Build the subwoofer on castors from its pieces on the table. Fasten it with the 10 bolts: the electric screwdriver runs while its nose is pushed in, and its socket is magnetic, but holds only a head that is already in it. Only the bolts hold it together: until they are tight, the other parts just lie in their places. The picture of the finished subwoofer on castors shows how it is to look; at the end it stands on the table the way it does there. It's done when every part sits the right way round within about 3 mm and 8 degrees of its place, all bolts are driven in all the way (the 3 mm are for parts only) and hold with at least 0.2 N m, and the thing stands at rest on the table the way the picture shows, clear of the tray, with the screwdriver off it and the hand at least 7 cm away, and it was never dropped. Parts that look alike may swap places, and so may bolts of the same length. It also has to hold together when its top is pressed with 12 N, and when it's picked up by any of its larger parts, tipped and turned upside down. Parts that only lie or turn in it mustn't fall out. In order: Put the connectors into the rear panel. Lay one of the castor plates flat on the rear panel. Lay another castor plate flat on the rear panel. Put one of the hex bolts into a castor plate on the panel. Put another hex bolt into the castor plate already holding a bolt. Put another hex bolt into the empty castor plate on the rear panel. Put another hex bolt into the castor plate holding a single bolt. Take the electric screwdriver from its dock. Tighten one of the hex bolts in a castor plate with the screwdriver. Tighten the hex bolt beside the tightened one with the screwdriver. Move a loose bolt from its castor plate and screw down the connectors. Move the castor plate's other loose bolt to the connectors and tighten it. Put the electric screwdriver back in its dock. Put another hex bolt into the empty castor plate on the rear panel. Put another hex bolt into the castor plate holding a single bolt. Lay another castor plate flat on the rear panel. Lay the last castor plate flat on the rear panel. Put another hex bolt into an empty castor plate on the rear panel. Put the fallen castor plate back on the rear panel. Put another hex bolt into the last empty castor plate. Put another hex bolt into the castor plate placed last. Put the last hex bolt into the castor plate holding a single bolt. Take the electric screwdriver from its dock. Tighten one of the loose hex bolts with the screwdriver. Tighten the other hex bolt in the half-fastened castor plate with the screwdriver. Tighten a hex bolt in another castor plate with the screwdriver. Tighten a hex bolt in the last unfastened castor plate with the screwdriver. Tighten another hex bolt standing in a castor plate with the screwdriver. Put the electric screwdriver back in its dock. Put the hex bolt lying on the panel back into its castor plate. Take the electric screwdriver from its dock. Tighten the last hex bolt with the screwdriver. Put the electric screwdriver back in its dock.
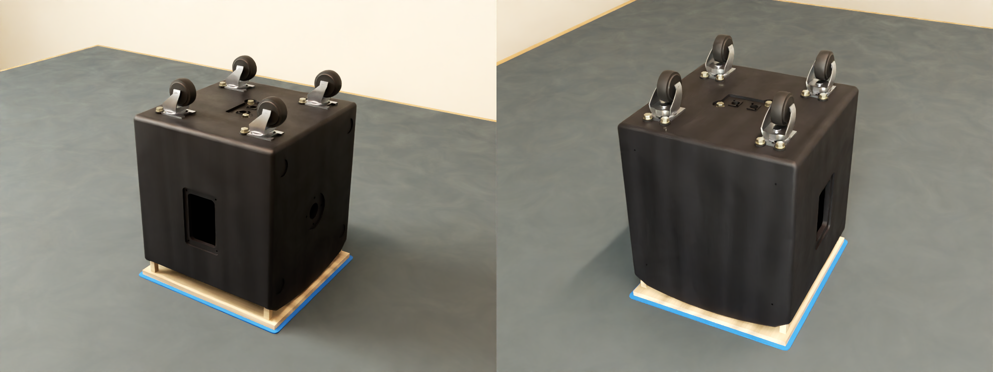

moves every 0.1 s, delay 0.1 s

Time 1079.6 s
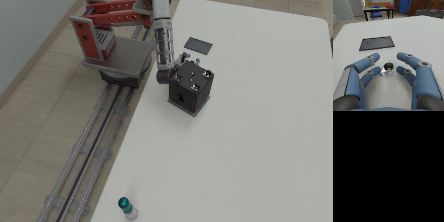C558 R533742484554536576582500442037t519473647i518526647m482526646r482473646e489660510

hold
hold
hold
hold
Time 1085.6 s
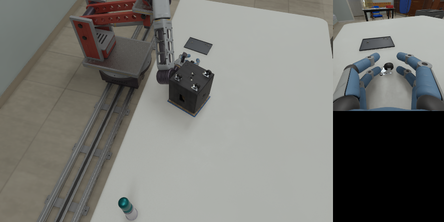C558 R533742484554536576582500442037t519473647i518526647m482526646r482473646e489660510

hold
hold
hold
hold
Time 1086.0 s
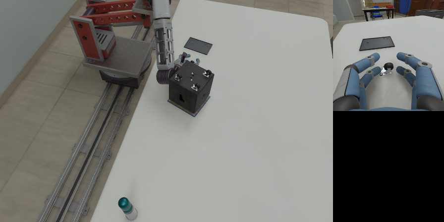C558 R533742484554536576582500442037t519473647i518526647m482526646r482473646e489660510

hold
hold
hold
hold
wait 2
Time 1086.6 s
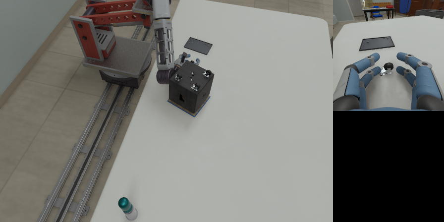C558 R533742484554536576582500442037t519473647i518526647m482526646r482473646e489660510

hold
hold
hold
hold
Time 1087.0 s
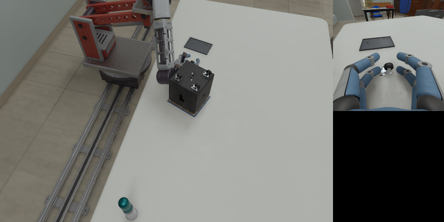C558 R533742484554536576582500442037t519473647i518526647m482526646r482473646e489660510

hold
hold
hold
hold
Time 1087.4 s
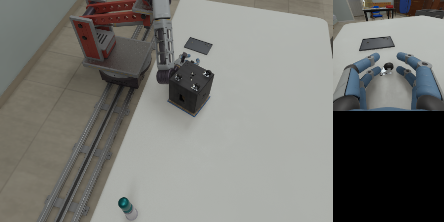C558 R533742484554536576582500442037t519473647i518526647m482526646r482473646e489660510

hold
hold
hold
hold
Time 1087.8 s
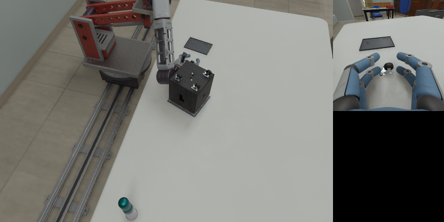C558 R533742484554536576582500442037t519473647i518526647m482526646r482473646e489660510

hold
hold
hold
hold
hold
